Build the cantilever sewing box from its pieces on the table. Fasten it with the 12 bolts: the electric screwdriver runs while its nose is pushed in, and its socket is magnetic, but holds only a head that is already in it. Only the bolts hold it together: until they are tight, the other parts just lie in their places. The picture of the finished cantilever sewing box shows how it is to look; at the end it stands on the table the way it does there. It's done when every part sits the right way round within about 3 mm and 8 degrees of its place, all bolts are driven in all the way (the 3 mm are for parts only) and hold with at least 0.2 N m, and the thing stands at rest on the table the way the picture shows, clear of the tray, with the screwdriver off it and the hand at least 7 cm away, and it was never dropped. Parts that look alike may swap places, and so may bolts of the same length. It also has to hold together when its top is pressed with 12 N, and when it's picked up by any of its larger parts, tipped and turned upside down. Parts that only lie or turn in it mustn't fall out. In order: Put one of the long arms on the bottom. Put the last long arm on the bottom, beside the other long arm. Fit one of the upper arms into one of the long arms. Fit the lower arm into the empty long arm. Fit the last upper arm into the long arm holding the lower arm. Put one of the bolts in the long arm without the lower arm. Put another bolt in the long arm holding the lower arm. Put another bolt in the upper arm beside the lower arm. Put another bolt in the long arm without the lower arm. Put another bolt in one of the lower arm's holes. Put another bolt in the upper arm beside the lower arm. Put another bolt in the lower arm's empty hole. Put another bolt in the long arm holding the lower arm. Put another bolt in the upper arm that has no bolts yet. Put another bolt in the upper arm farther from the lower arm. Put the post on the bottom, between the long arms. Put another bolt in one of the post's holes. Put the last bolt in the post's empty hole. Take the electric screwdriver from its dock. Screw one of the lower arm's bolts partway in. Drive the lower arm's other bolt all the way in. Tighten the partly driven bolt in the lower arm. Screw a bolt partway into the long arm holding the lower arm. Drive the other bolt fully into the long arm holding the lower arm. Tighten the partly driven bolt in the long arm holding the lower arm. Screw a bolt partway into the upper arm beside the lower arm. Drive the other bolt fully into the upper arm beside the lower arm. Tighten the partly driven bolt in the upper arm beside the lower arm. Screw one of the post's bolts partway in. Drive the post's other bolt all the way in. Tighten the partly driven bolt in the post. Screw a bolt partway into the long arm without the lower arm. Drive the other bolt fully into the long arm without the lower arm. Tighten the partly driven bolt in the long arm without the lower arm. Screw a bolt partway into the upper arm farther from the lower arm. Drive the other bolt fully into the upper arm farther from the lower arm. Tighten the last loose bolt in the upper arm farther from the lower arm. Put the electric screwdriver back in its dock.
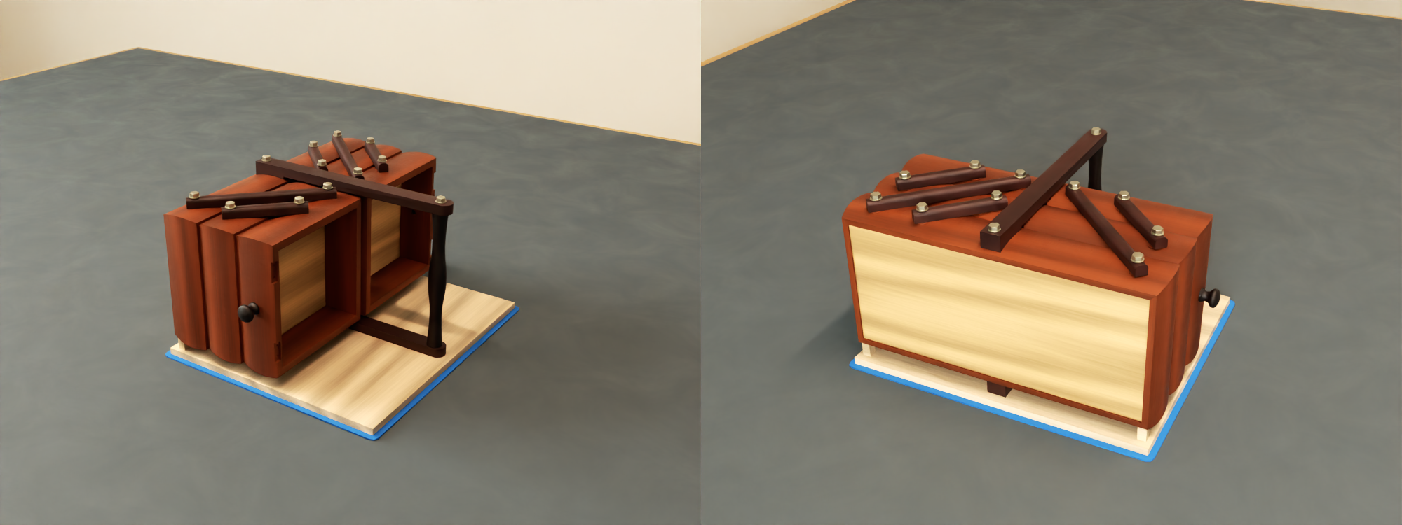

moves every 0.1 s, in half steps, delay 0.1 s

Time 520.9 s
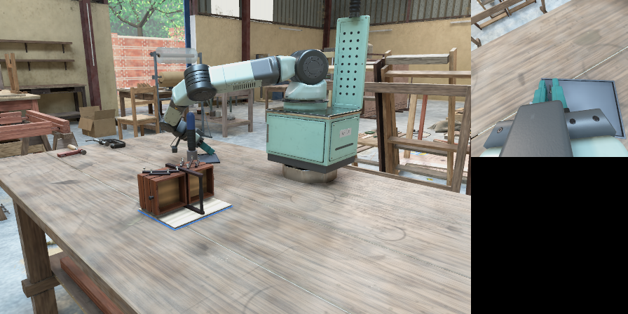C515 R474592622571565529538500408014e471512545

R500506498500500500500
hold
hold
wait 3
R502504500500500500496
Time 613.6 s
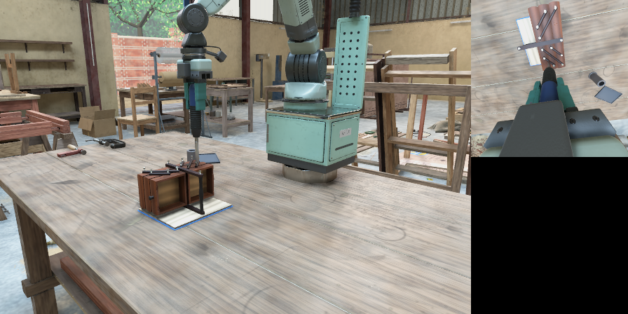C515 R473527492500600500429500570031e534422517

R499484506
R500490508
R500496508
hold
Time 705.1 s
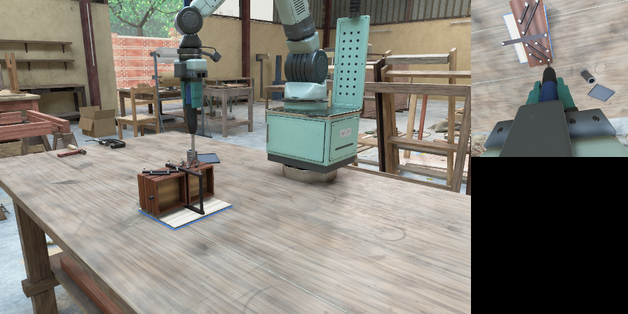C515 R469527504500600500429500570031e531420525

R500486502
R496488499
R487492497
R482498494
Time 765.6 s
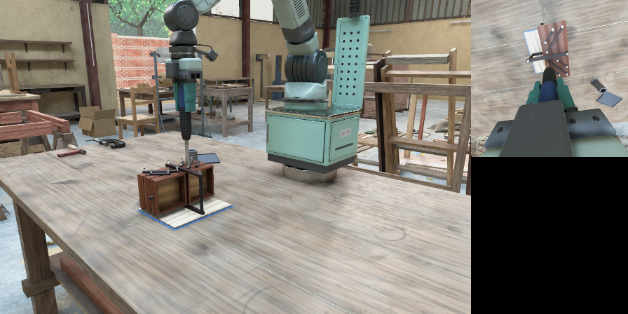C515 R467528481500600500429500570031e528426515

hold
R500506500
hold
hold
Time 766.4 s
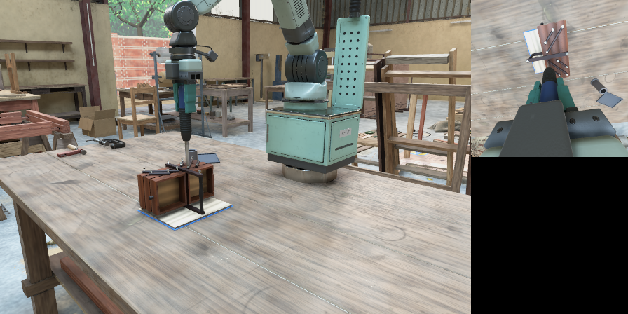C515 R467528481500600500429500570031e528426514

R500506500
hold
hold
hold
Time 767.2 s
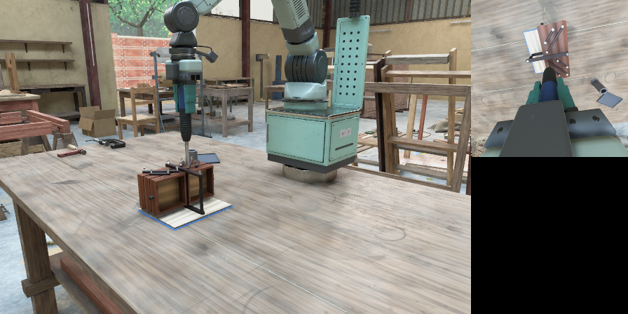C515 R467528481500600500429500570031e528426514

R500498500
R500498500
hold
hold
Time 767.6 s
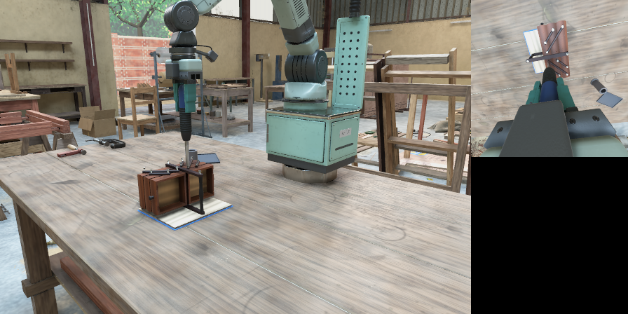C515 R467528481500600500429500570031e528426515

hold
hold
hold
hold
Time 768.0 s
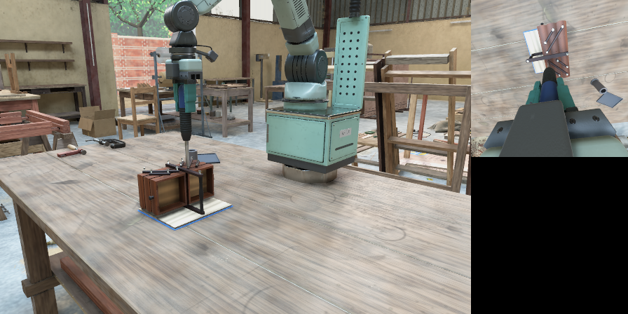C515 R467528481500600500429500570031e528426515

hold
R500504500
R500506500
R500510500
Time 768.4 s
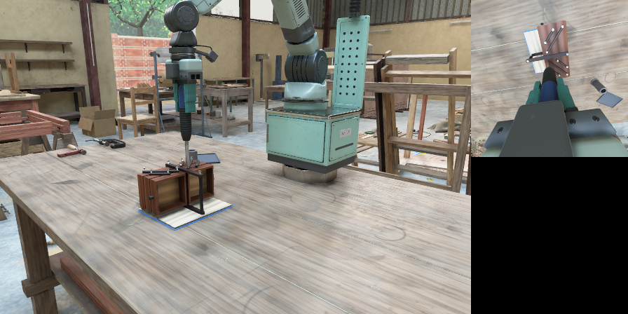C515 R467528481500600500429500570031e528426515

R500510500
hold
hold
hold
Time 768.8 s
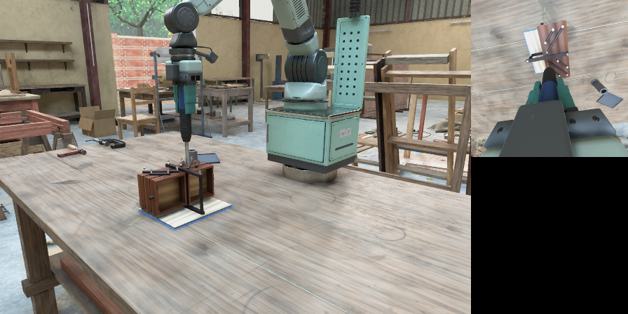C515 R467529481500600500429500570031e527426514

hold
hold
R500508500
hold
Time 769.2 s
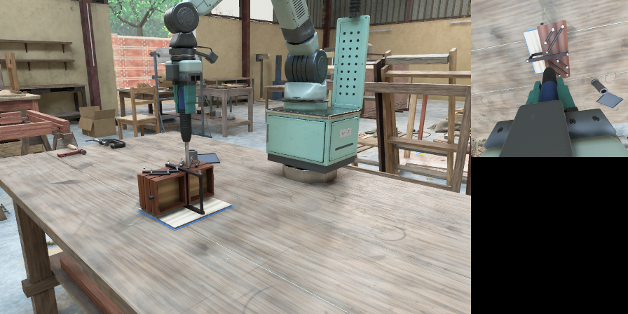C515 R467529481500600500429500570031e527426514

hold
hold
hold
hold
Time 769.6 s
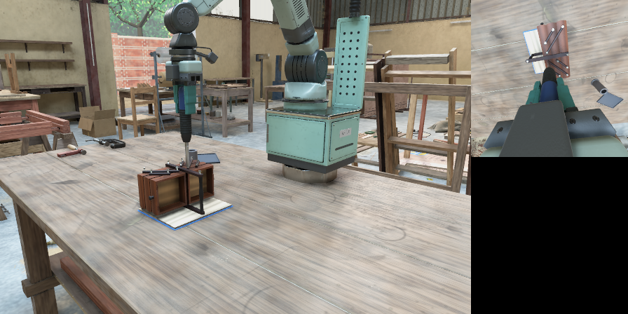C515 R467529481500600500429500570031e527426514

hold
hold
hold
R500508500
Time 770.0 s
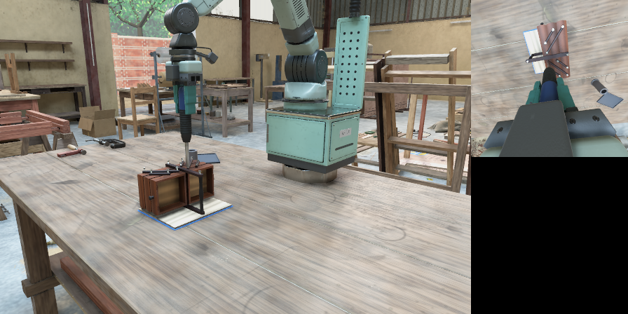C515 R467529481500600500429500570031e527426514

hold
hold
hold
R502506500
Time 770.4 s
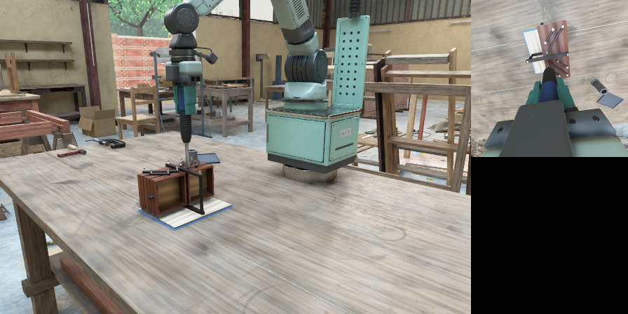C515 R467529481500600500429500570031e527426514

hold
hold
R500506500
hold
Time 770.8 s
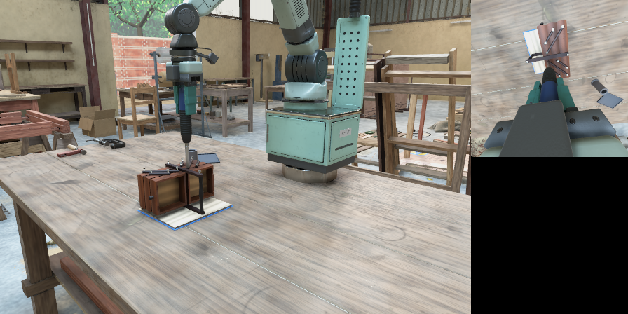C515 R467529481500600500429500570031e527426514

hold
R500506500
hold
R500506500498502500500
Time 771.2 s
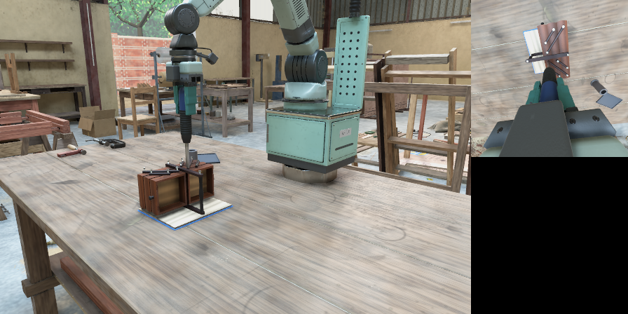C515 R467529481500600500428500569031e527426514

R500504500
R500498500
R500496500
R500498500
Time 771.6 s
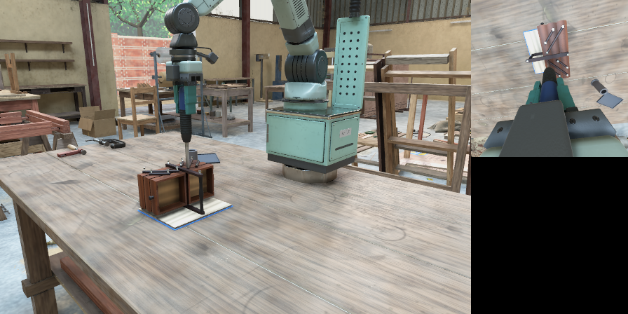C515 R467529481500600500428500570031e527426514

hold
hold
hold
hold
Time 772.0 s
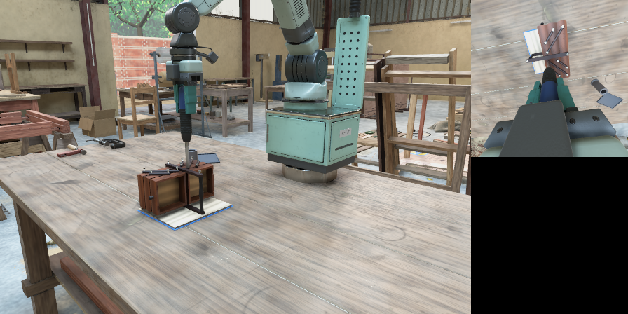C515 R467529481500600499428500570031e528426514

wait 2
R500498498
R500494498
R500492498
R498490500
hold
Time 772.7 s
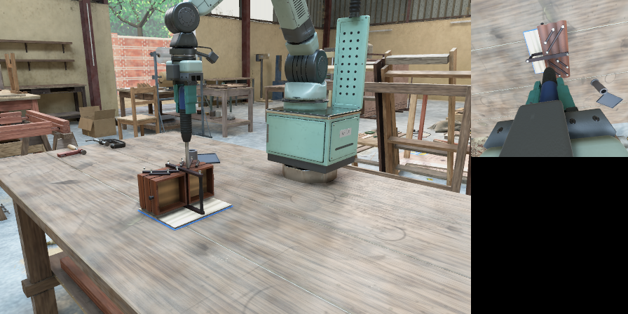C515 R467529481500600500429500570031e528426514

R500496500
hold
hold
hold
hold
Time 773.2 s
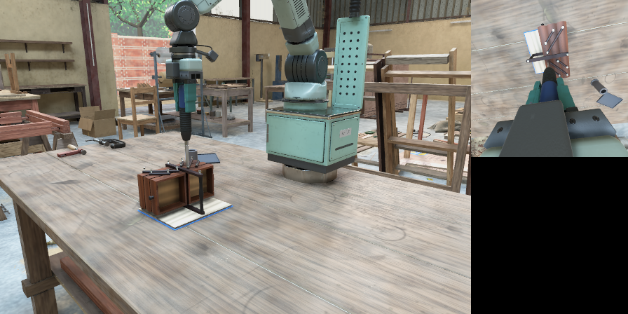C515 R467528481500600499429500570031e528426515

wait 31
R500496502
R499488506
R499482515
R500484535
R501492555
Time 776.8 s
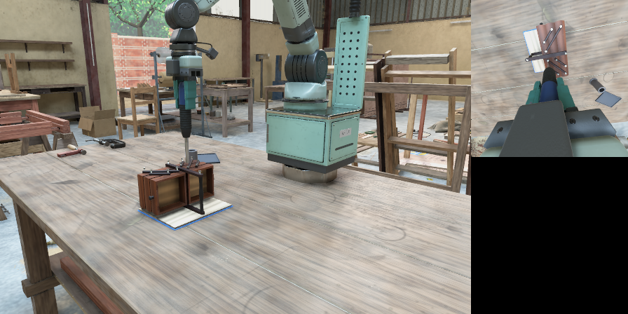C515 R467526483500600499428500570031e528425516

R499496564
R500498560
R501498553
R499498546
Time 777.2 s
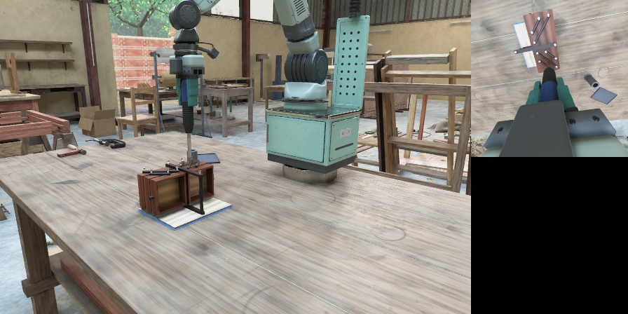C515 R467525495500600499428500570031e529421522

R499500537502500500500
R498500527
R500504516
R501508504
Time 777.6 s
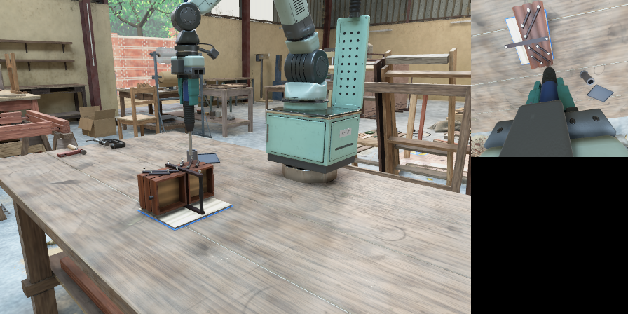C515 R467525503500600500429500570031e530420526

R502508500
R500504500
hold
hold
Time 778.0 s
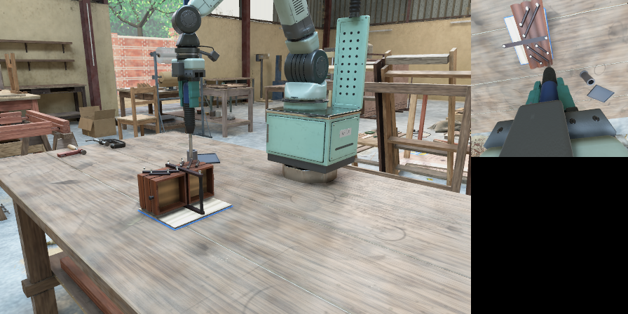C515 R467527503500600500429500570031e529420526

R500500500
hold
hold
hold
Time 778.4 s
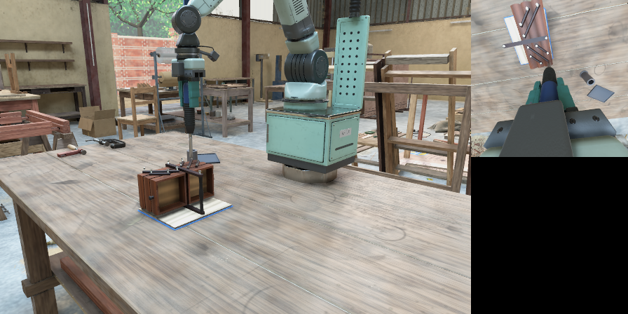C515 R467527503500600500429500570031e529420526

hold
hold
R501500498
hold
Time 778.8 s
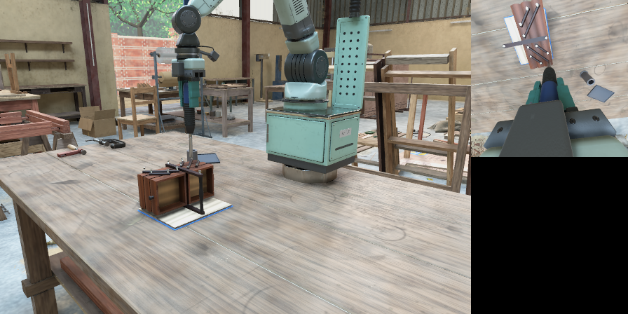C515 R467527503500600500429500570031e529420526

R502500500
R501500504
R499500502
R496500501
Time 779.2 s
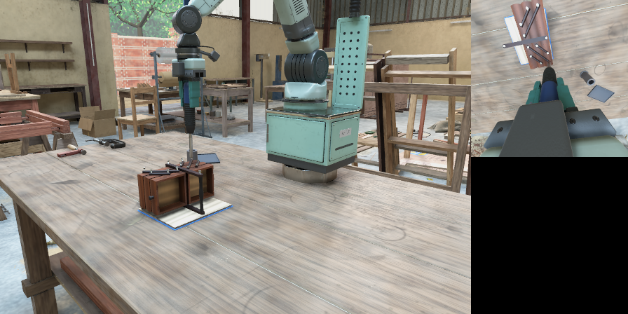C515 R467527503500600499428500570031e529420526

R496500499
R497500497
R501500496
hold
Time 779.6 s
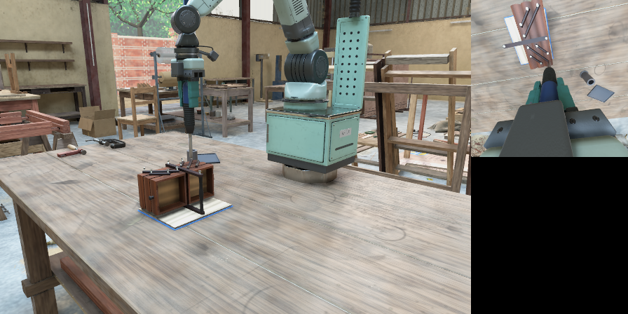C515 R467527503500600500429500570031e529420525

R504500499
R502500501
hold
R498500500
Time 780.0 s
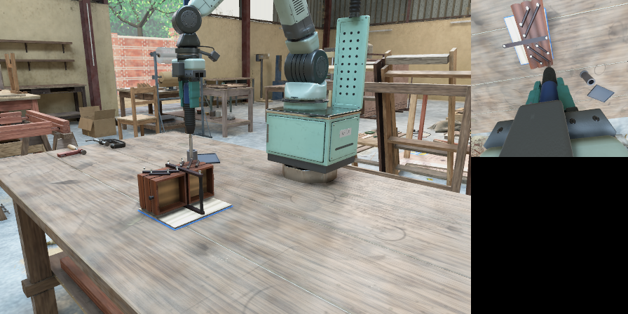C515 R467527503500600500429500570031e529420525

hold
hold
hold
hold
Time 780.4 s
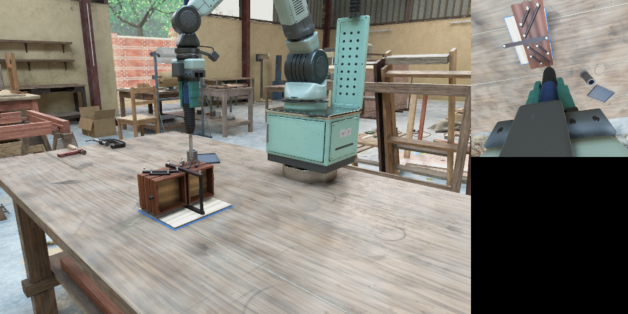C515 R467527503500600500429500570031e529420525

hold
hold
R500500500
R500502500
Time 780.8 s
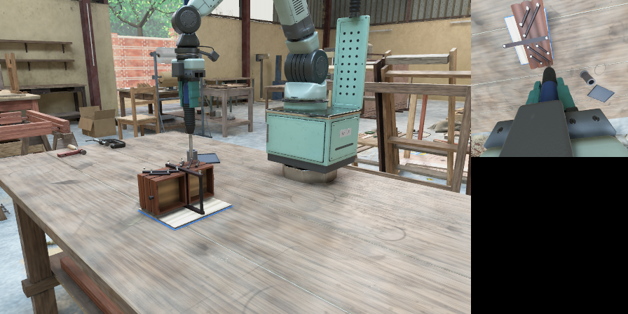C515 R467527503500600500429500570031e529420525

R500504500
R500508500
R500510500
hold
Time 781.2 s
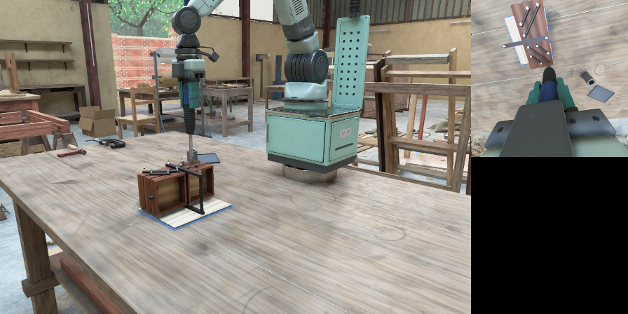C515 R467528503500600500429500570031e529420525

hold
hold
hold
hold
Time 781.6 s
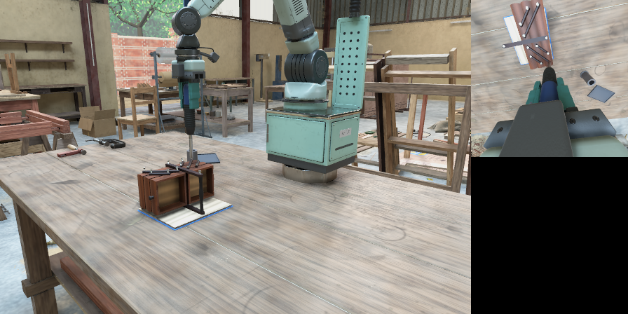C515 R467528503500600500429500570031e529420525

hold
hold
hold
hold
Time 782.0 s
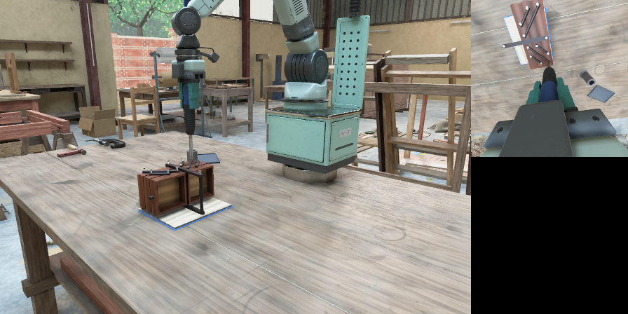C515 R467528503500600500429500570031e529420525

R500506500
hold
R500508500
hold
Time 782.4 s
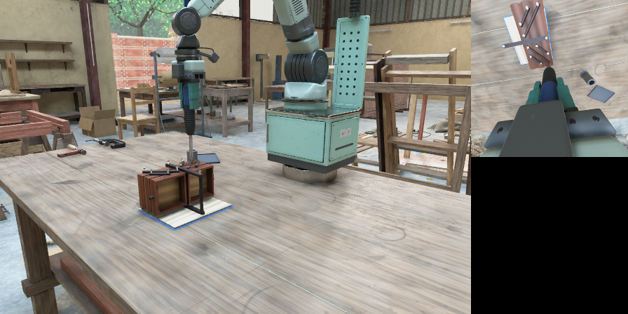C515 R467528503500600500428500570031e528421525

hold
R500506502
hold
hold
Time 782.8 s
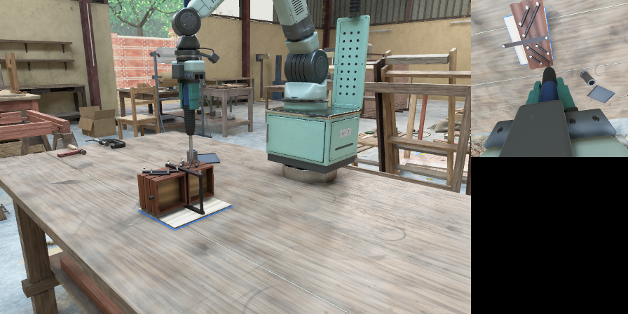C515 R467529503500600500428500570031e528421525

hold
R500508500
hold
hold
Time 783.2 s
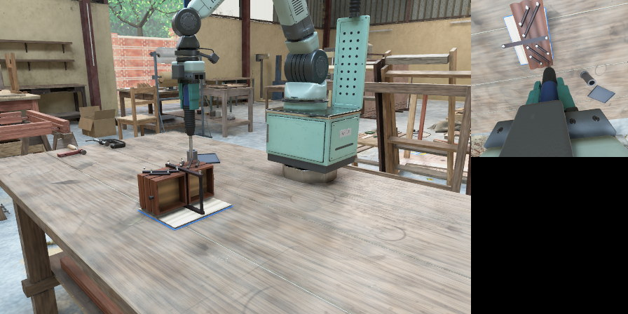C515 R467529503500600500428500570031e528421525

hold
hold
hold
hold
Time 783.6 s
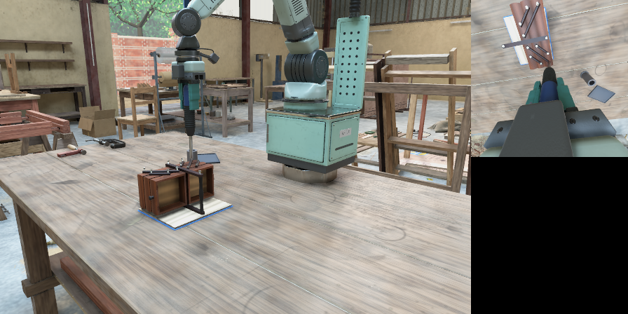C515 R467529503500600500428500570031e528421525

hold
hold
R500508500
hold
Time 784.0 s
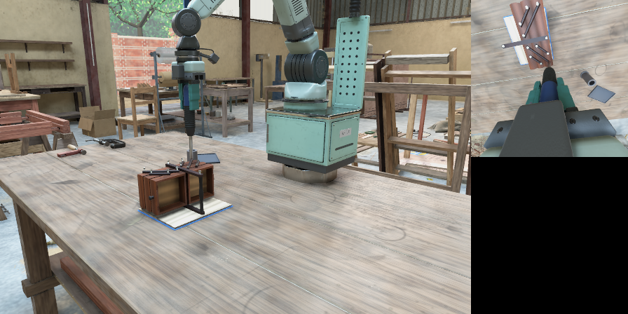C515 R467529503500600500428500570031e528421525

hold
hold
hold
hold
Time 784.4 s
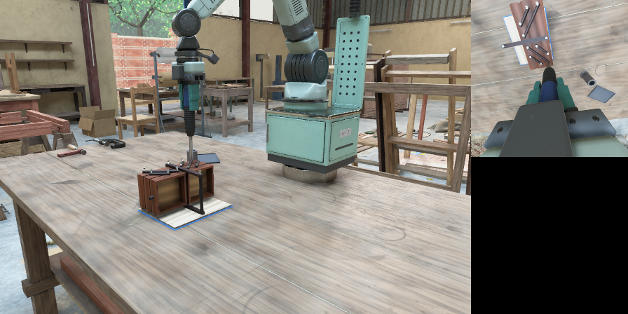C515 R467529503500600500428500570031e528421525

hold
hold
hold
hold
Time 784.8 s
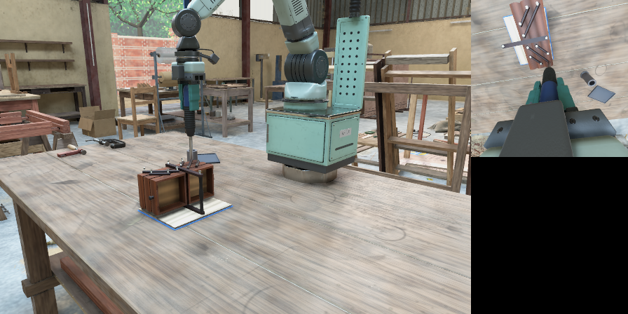C515 R467529503500600500428500570031e528421525

hold
R500506500
hold
hold
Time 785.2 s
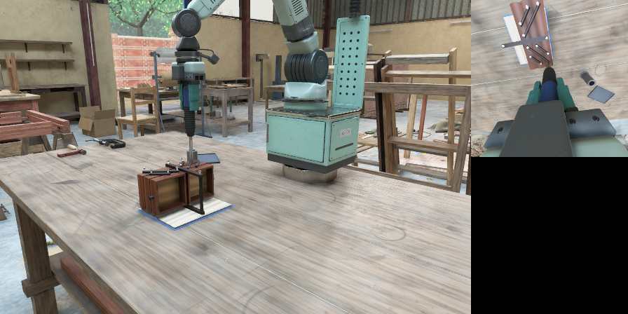C515 R467529503500600500428500570031e528421525

hold
hold
hold
R500500502
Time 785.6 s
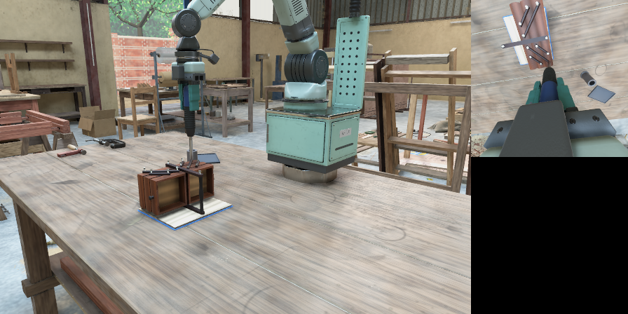C515 R467529503500600500428500570031e528421525

R500496502
hold
R500500500
hold
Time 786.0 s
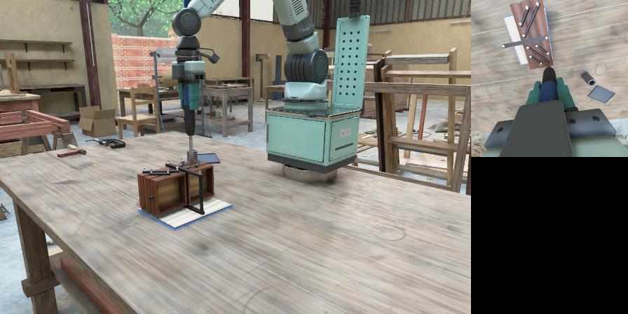C515 R467529503500600500428500570031e528421525

hold
hold
hold
hold
